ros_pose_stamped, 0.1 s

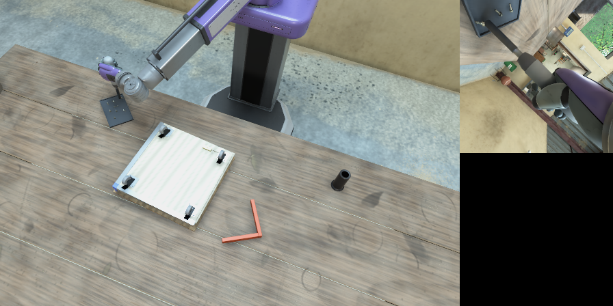R 475 -438 159, -90 -43 -4, 44 -88 -17, 0, tips 35 66 102, 19 32 74, 6 29 74, -8 26 69, -20 27 70. Base. Camera 1275 283 1107, -51 -14 -85, -35 94 5
pose: {position: {x: 0.4754, y: -0.4384, z: 0.1586}, orientation: {x: 0.687, y: 0.222, z: -0.685, w: 0.095}}
gripper: {position: 0.0000}
thumb: {thumb_x: 0.0352, thumb_y: 0.0656, thumb_z: 0.1015}
index: {index_x: 0.0186, index_y: 0.0321, index_z: 0.0745}
middle: {middle_x: 0.0056, middle_y: 0.0291, middle_z: 0.0737}
ring: {ring_x: -0.0084, ring_y: 0.0259, ring_z: 0.0686}
little: {little_x: -0.0196, little_y: 0.0271, little_z: 0.0705}
base: {forward: 0.0000, left: 0.0000, turn_left: 0.000}

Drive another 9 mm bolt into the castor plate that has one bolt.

pose: {position: {x: 0.4730, y: -0.4366, z: 0.1610}, orientation: {x: 0.688, y: 0.223, z: -0.684, w: 0.094}}
gripper: {position: 0.0002}
thumb: {thumb_x: 0.0341, thumb_y: 0.0682, thumb_z: 0.1001}
index: {index_x: 0.0191, index_y: 0.0318, index_z: 0.0730}
middle: {middle_x: 0.0054, middle_y: 0.0290, middle_z: 0.0743}
ring: {ring_x: -0.0087, ring_y: 0.0280, ring_z: 0.0517}
little: {little_x: -0.0174, little_y: 0.0263, little_z: 0.0504}
